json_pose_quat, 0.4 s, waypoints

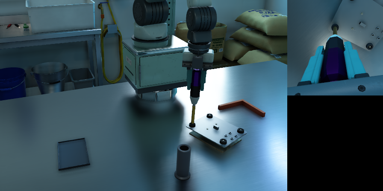R 377 -14 956, -1 1 -100, 52 86 0, 32. Camera 1160 -483 1364, -84 30 -44, 34 94 -1
{"arm": {"position": [0.377, -0.014, 0.956], "rotation": [0.008, -0.269, -0.963, -0.001], "gripper": 0.032}}

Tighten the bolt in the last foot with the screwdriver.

{"arm": {"position": [0.378, -0.014, 0.963], "rotation": [0.002, -0.270, -0.963, -0.002], "gripper": 0.000}}
